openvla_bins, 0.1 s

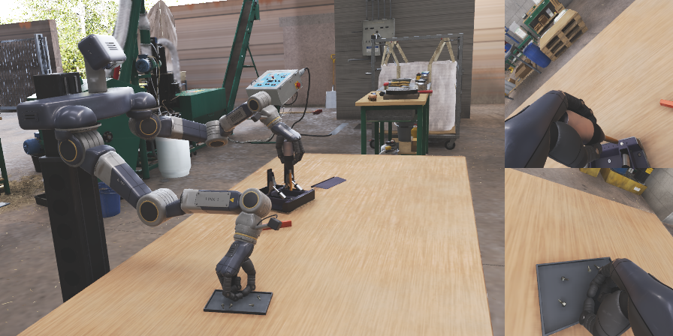R -22 319 1175, 24 96 13, -78 27 -56, 0, tips 18 39 105, 19 56 106, 7 44 71, -10 40 62, -21 39 56. L 133 -28 1738, 5 97 25, -92 -6 40, 27, tips 15 -25 124, 24 -67 125, 6 -67 125, -11 -43 56, -22 -42 51. Base. Camera 580, -6 -97 -23

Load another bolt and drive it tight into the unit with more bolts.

128 128 128 128 128 128 1 128 130 127 128 127 128 128 128 127 128 128 127 127 128 127 128 128 128 128 128 128 33 128 128 128 128 128 128 128 128 128 128 128 128 128 128 128 128 128 128
